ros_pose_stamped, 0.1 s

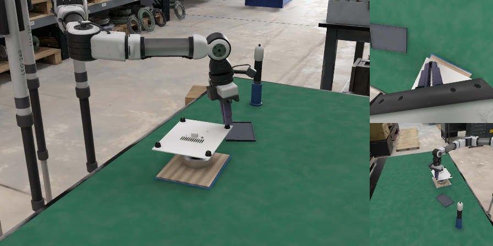R 846 -67 125, 11 11 -99, 71 -70 0, 6. Base. Camera 1332 -1239 670, -43 81 -40, 88 47 -1
pose: {position: {x: 0.8464, y: -0.0670, z: 0.1253}, orientation: {x: -0.920, y: -0.384, z: -0.073, w: 0.032}}
gripper: {position: 0.0061}
base: {forward: 0.0000, left: 0.0000, turn_left: 0.000}

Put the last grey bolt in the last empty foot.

pose: {position: {x: 0.8481, y: -0.0643, z: 0.1255}, orientation: {x: -0.922, y: -0.385, z: -0.022, w: 0.010}}
gripper: {position: 0.0050}
base: {forward: 0.0001, left: -0.0001, turn_left: 0.000}
